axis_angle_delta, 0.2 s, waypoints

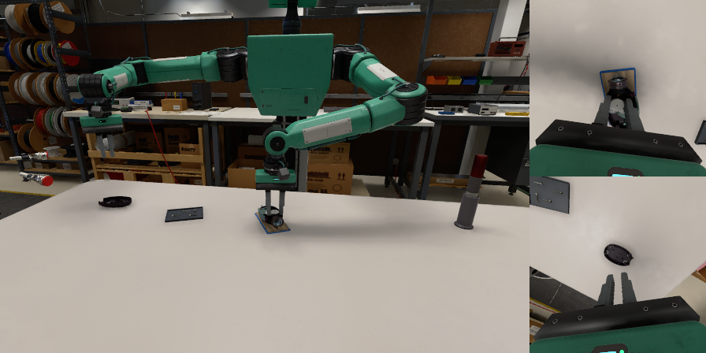R 503 -551 942, 0 0 -100, 71 -71 0, 14. L 544 6 805, -1 0 -100, 18 -98 0, 25. Base. Camera 1291 103 1170, -93 -16 -33, -17 99 0

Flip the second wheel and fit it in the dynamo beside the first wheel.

right position: 0.0 0.0 0.0
left position: 0.0 0.0 0.0; rotation: -0.22 -0.27 0.94 0.1; gripper: 0.0
base: 0.0 0.0 0.0
